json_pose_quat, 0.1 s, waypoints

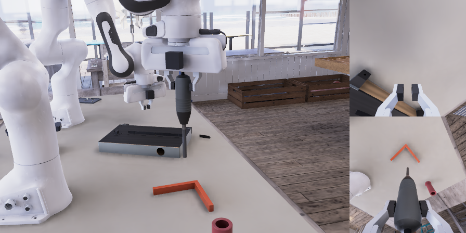R 431 -469 323, 0 0 -100, 78 -63 0, 38. L 418 209 84, -1 0 -100, 93 36 0, 13. Camera 260 -1189 486, 19 93 -31, 98 -21 -4
{"right": {"position": [0.431, -0.469, 0.323], "rotation": [0.001, -0.902, -0.432, 0.001], "gripper": 0.038}, "left": {"position": [0.418, 0.209, 0.084], "rotation": [0.003, -0.565, -0.825, 0.001], "gripper": 0.013}}

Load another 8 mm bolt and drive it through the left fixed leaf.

{"right": {"position": [0.431, -0.469, 0.324], "rotation": [0.000, -0.903, -0.431, 0.003], "gripper": 0.000}, "left": {"position": [0.434, 0.255, 0.082], "rotation": [0.003, -0.491, -0.871, 0.001], "gripper": 0.016}}
